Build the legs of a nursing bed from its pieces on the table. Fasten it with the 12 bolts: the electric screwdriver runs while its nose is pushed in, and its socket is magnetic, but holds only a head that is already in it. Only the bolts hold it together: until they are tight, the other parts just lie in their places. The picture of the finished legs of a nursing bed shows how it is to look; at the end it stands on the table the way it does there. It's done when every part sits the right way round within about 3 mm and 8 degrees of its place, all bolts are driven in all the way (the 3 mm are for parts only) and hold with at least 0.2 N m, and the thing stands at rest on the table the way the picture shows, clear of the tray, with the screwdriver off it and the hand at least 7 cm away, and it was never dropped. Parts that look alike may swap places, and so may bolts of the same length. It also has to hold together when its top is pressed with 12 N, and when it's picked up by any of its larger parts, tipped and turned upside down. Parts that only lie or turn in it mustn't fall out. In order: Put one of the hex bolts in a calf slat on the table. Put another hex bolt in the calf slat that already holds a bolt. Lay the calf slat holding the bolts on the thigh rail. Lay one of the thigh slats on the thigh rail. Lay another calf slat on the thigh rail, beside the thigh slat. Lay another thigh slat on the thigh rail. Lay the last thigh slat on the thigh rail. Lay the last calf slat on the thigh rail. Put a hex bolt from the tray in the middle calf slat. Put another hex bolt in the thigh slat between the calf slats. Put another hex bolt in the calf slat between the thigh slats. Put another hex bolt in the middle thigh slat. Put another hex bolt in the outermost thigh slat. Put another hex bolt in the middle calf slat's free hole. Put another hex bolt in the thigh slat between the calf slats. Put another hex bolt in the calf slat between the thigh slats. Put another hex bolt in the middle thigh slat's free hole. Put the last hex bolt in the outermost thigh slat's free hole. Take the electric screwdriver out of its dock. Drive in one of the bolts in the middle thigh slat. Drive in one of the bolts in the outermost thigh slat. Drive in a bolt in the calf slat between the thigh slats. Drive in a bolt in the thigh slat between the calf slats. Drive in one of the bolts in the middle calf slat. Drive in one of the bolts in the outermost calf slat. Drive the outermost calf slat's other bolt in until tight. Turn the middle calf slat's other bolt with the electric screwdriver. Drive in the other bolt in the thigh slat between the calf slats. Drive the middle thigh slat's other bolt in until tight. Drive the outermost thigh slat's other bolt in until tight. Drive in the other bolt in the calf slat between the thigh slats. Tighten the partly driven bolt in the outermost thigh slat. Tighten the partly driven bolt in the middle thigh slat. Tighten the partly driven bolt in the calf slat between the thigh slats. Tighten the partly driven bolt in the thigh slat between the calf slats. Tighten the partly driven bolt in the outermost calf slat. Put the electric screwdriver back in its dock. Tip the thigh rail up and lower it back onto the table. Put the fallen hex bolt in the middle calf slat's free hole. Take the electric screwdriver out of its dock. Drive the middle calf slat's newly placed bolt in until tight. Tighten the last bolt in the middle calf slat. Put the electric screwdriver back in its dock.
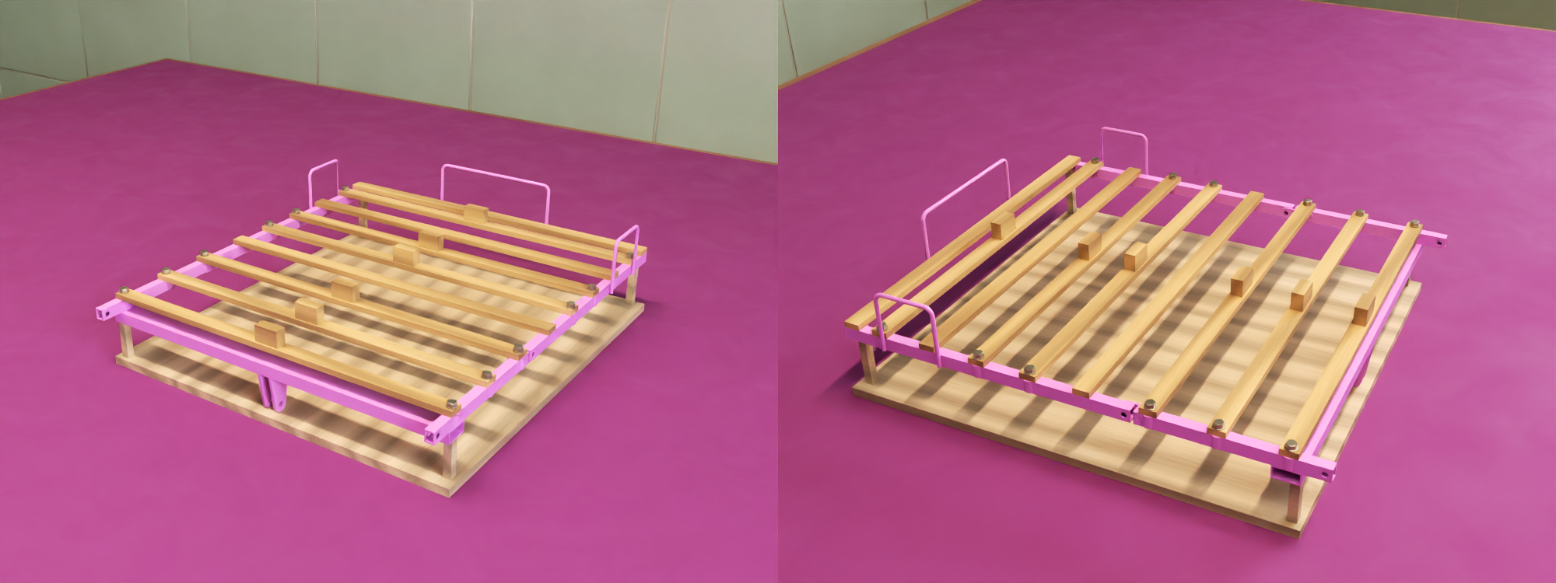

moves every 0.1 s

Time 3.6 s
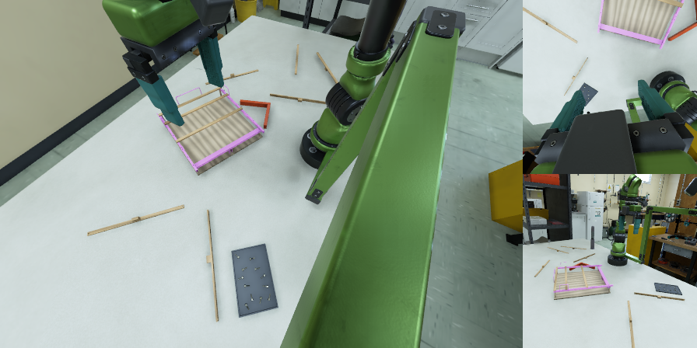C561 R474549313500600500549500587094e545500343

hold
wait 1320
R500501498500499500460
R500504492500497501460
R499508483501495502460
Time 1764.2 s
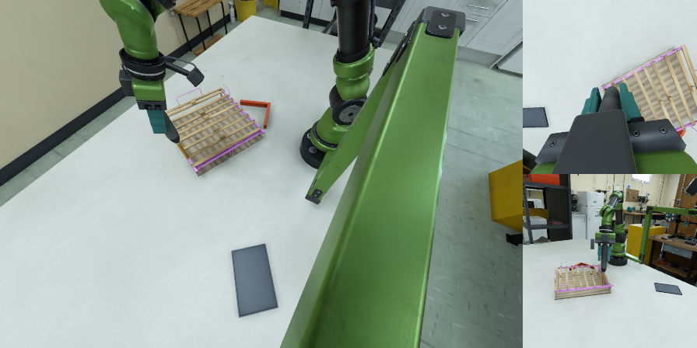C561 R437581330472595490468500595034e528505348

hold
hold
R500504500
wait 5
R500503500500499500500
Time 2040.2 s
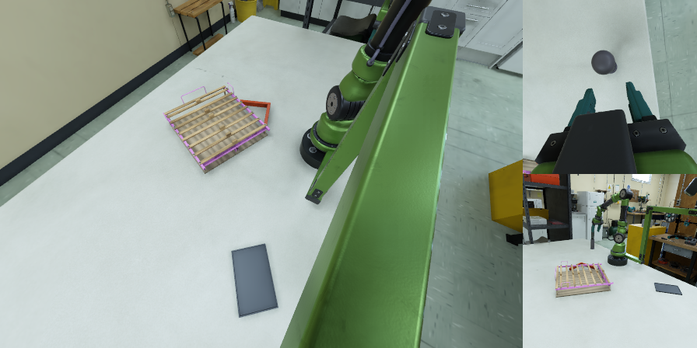C561 R605584425517594528586500448055e562499344

hold
hold
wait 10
R501502502
R504504505
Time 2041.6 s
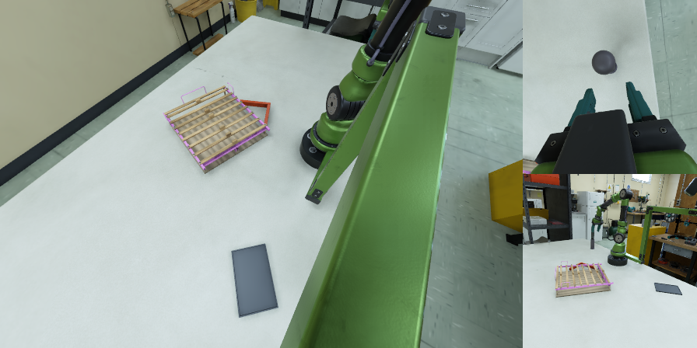C561 R605583425517594528586500448055e562499345

R507507511
R510510517
R513513520501501500500
R513513520
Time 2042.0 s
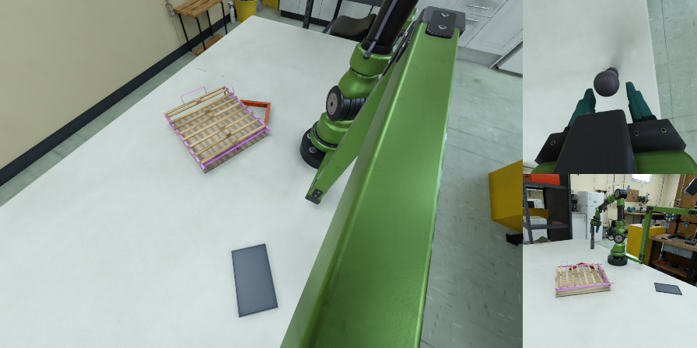C561 R609588431517594528585500448055e561500356

R511511517
R509508513
R507505509e497504516
R504502506
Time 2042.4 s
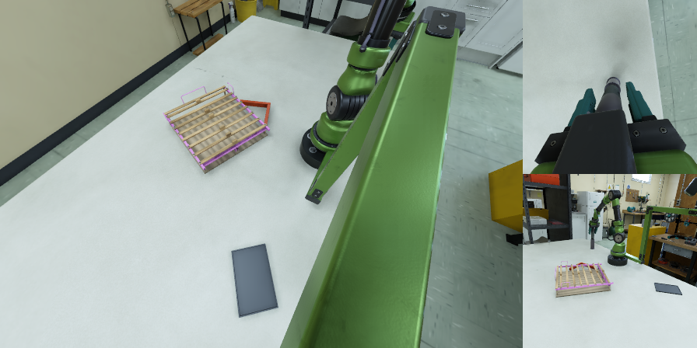C561 R613592437517594529585501448055e560502367

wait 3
R500500500500500500460
R500500500500500500460
R500500500500500500460
hold
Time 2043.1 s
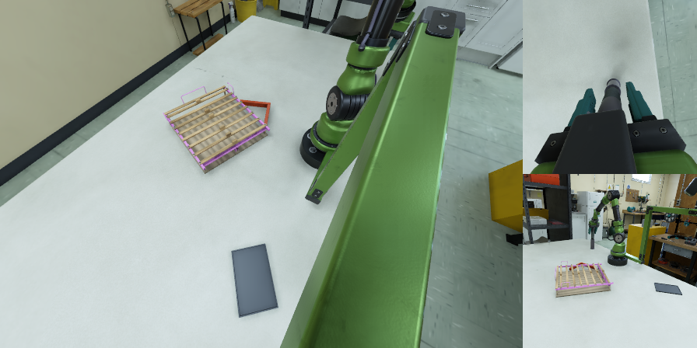C561 R613592438517594529585501448055e560502368

hold
R500500500500500500460
hold
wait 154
R499495500
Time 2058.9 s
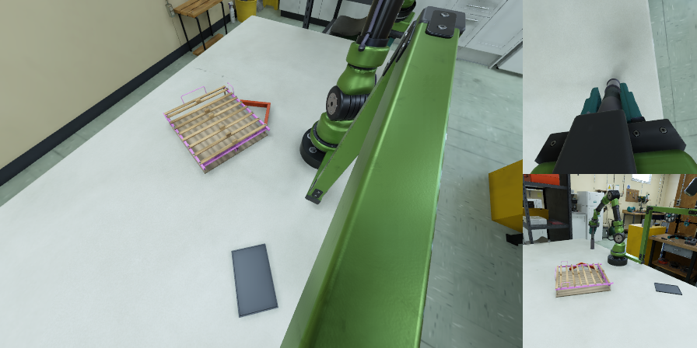C561 R613592438517594529585501448035e560502368

R499487500
R499475500
R500466500
R500461500
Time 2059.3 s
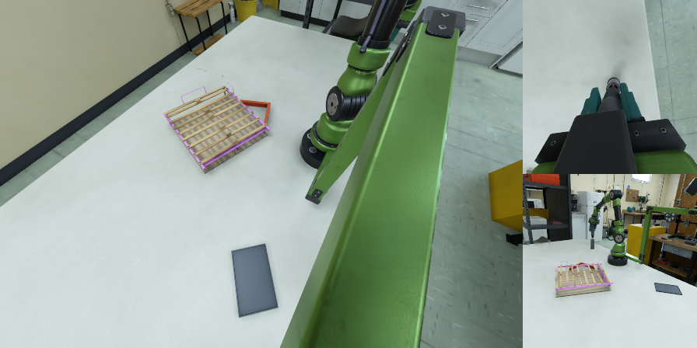C561 R613583438517594529585500448035e560501363

R499460500
R498461502
R496463505500499500500
R486470512500496500500
